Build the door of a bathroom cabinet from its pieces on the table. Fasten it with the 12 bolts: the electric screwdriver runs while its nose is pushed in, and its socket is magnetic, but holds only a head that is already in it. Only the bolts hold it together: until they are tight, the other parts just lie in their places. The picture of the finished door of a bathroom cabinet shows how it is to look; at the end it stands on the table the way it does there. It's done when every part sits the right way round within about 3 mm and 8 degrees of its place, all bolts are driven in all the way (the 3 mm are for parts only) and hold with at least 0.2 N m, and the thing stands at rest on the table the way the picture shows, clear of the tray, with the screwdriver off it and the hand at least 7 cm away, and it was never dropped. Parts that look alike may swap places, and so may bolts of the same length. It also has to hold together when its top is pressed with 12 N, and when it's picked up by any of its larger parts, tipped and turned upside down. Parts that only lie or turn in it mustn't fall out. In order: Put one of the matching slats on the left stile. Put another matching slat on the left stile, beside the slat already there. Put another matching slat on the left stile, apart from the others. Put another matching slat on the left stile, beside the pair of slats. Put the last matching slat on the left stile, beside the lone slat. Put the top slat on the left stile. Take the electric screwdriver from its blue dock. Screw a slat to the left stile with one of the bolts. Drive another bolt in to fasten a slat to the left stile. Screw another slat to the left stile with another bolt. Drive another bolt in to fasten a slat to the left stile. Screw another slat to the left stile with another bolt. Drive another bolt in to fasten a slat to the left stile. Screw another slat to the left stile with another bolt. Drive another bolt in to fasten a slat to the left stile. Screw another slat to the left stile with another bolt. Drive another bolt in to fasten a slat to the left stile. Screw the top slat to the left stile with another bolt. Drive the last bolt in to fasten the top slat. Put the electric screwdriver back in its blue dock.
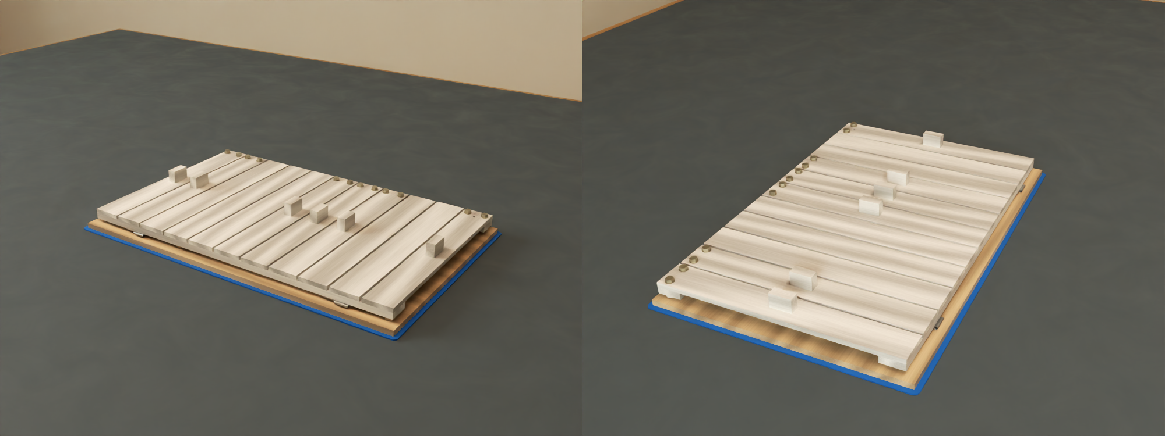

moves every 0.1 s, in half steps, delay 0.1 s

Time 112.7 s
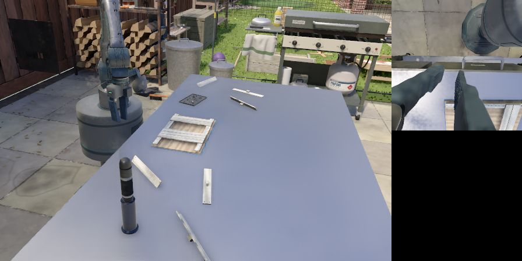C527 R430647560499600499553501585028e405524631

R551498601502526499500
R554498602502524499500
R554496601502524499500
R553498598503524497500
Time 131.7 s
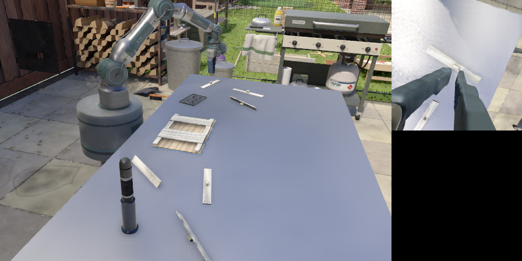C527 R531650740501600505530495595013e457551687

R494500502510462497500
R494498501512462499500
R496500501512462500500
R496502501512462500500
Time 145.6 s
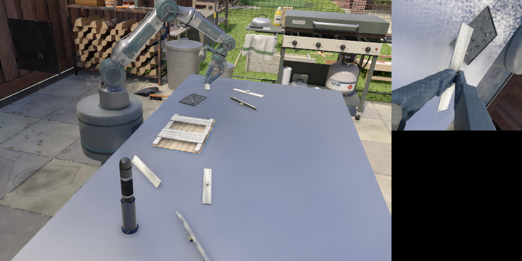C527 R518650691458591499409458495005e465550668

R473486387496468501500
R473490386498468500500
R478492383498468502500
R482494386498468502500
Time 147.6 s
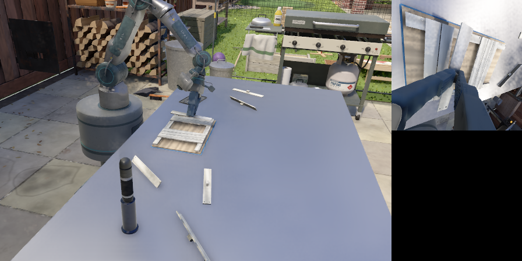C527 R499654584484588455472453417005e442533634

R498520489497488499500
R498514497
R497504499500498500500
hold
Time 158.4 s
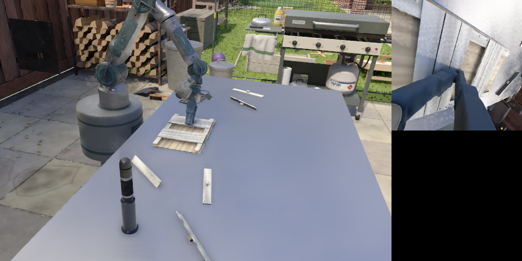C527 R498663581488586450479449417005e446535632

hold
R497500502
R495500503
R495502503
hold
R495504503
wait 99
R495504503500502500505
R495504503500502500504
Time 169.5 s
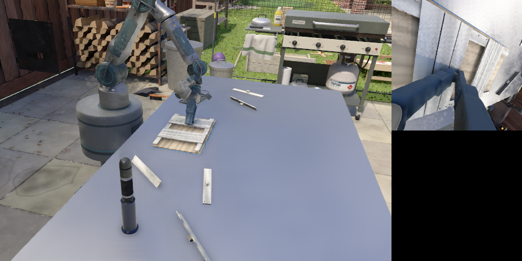C527 R497662581488586450478449417007e446535632

R494484499
R497476499
R498468501500500500503
R501466502
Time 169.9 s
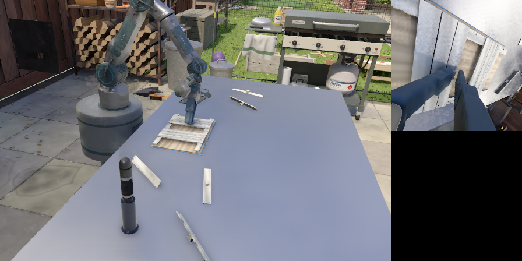C527 R497660581488586450479449417010e444534632

R503468505500502500500
R519472519502504499500
R539474539504508500500
R560478556504510500500
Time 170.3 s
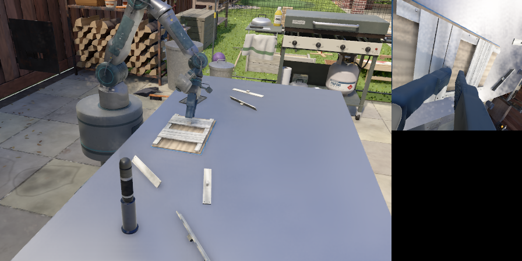C527 R499654582487586451477449417013e441532634

R572486565504512499500
R579490570504512499500
R579490569504512499500
R578492569503510498500
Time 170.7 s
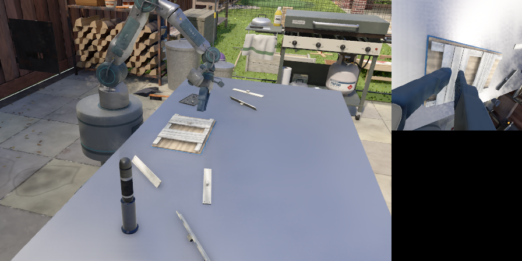C527 R513651595484588455471452417013e449536638

R577494567503510498500
R578496566503508498500
R580496566506508498500
R580496571506510498500
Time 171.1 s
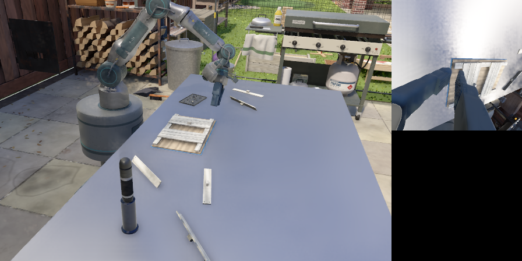C527 R529649609482589458464454419013e460543642

R579500572503510497500
R578502573503510497500
R576500571504510496500
R574502570504510496500
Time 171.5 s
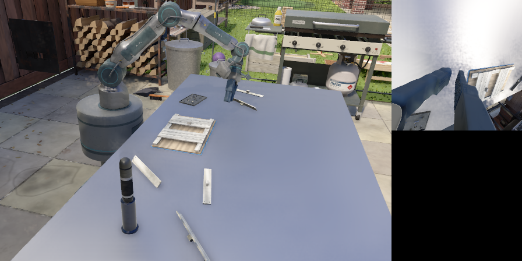C527 R546650624479590461458456420013e472553648

R571506568506510497500
R564510561506510497500
R553508546503508497500
R535508530503508497500
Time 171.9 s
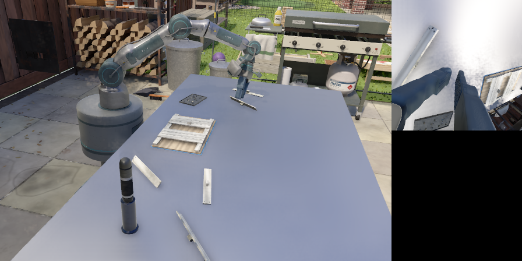C527 R561651639478591466452460422013e483568653

R518508516
R506506505
R500502503501502499500
hold
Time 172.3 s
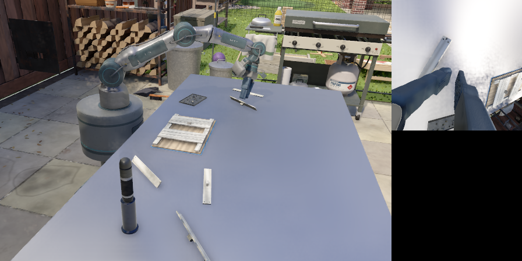C527 R566653643478592468449461424013e488575655

hold
hold
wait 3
B500501500
B500508500
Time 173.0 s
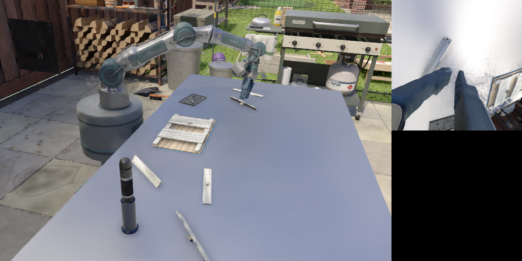C527 R566653644478592468448461424013e488576655

B500520500
B500534500
B500545500
B499555499
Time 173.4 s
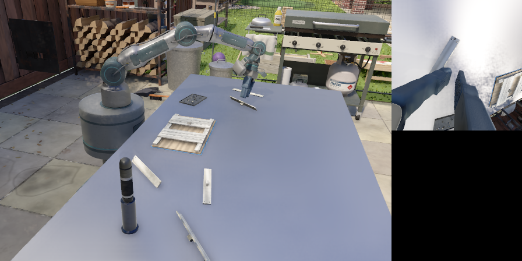C527 R568653650478592469448462424013e490576662

B499562499
B499566500
B500567500
B500564500
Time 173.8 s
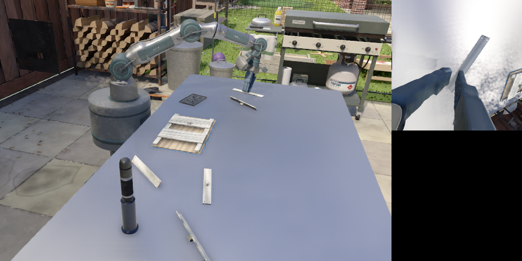C527 R574653674478592468448461424013e496576686

B500559500
B500550500
B500539500
B500526500
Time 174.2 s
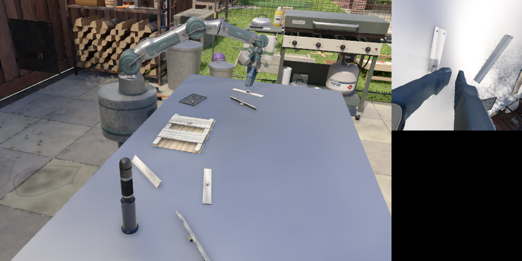C527 R581653698478592468448461424013e502575709

hold
hold
hold
hold
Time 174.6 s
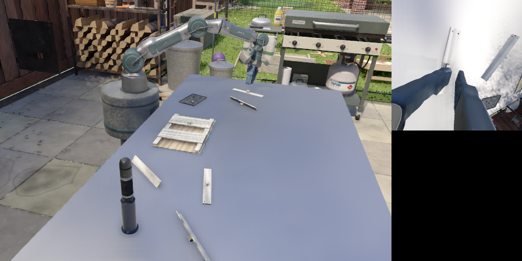C527 R582653704478592468448461424013e504575715

hold
hold
hold
hold
hold
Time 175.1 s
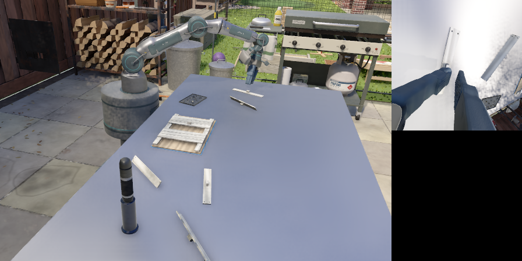C527 R582653704478592468448461424013e504576715

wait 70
R497502497
R497514497
R497526497
R497532500
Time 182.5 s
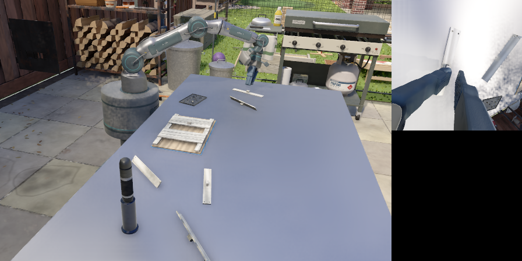C527 R582655703478592468448461424013e504576715

R499532502
R499528502
R497522500500498500500
R496516499
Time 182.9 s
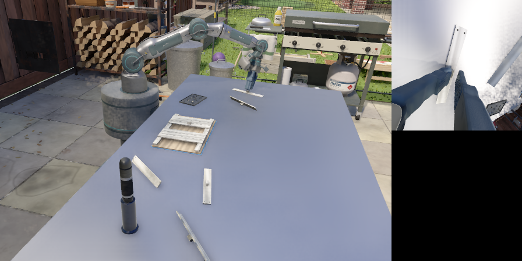C527 R582662704478592468448461424013e505578716

R496514499
R497514497
R497510497
R499506499
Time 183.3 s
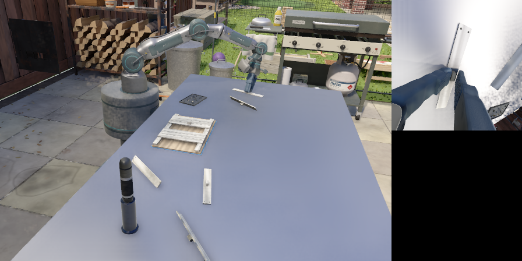C527 R582666704478592468448461424013e506579716

hold
hold
R499498499500500500493
hold
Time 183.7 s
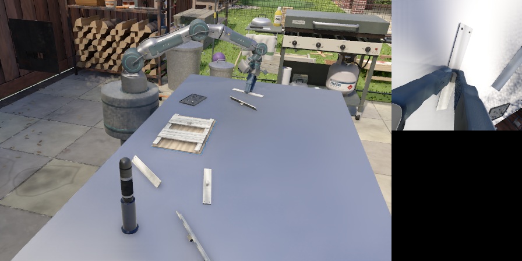C527 R582666704478592468448461424013e506580716

hold
hold
hold
R497498497501500499497
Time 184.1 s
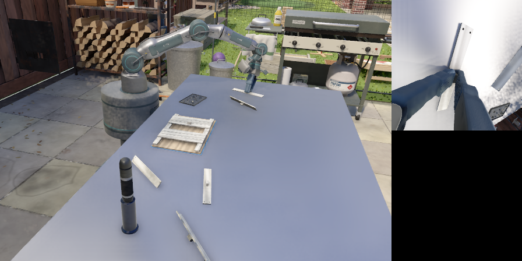C527 R582666704478592468448461424006e506580716

hold
hold
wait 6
R497488500500502500500
R496476499500506500500
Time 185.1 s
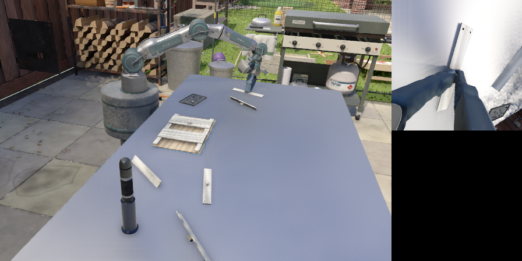C527 R582666703478592468448461424005e506580715

R491464492499514499500
R486462483499524502500
R479462472499532502500
R472468460499536502500
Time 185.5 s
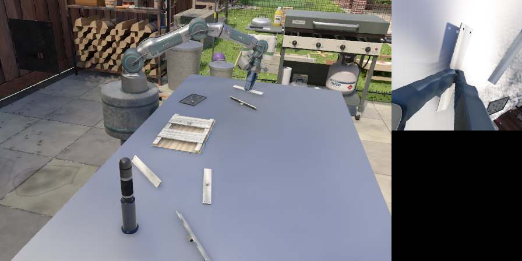C527 R581661702475592470441461429005e505578714

R466472452500538500500
R463478448499540502500
R462480445499540502500
R458480442499540502500
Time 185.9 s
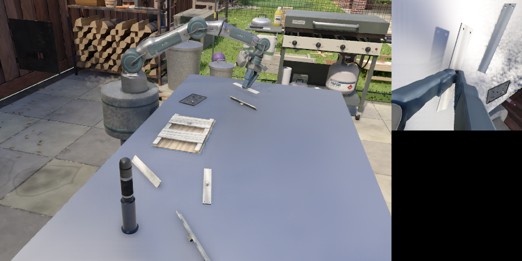C527 R575656693467592477425460448005e504575707

R454480437499540502500
R453484435500540502500
R452488435500540502500
R452490433500538502500
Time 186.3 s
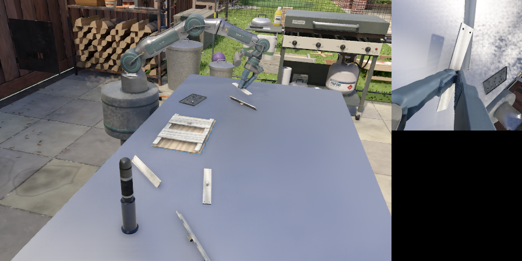C527 R567652681461591487413459472005e500570698

R451490431500538502500
R450490426500540502500
R446490425500540502500
R444492425500540502500
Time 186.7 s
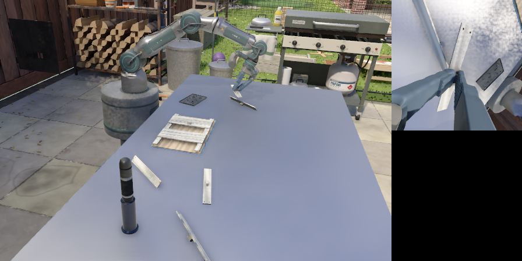C527 R557651666458591499409458497005e496565688

R446492427500538500500
R447494426499538503500
R448494427499538503500
R446496425501540502500
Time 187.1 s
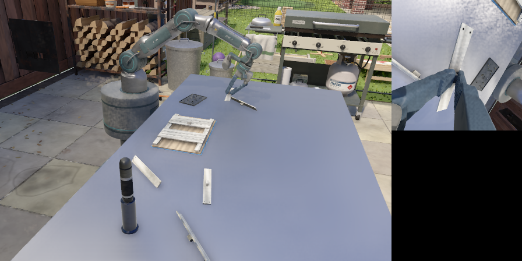C527 R546650651459590511412457522005e489562677

R446494423500540500500
R448496424500540503500
R450494427500538503500
R449494426501538501500
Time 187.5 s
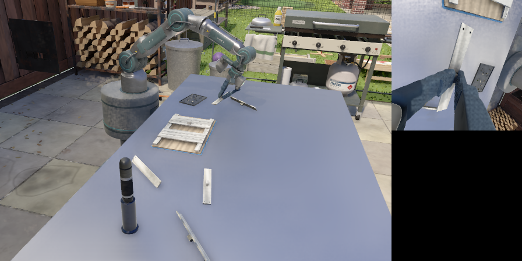C527 R536649635462590523423456546005e483561666

R447494426500538500500
R447498426499540502500
R448502428499538502500
R446504430500538500500
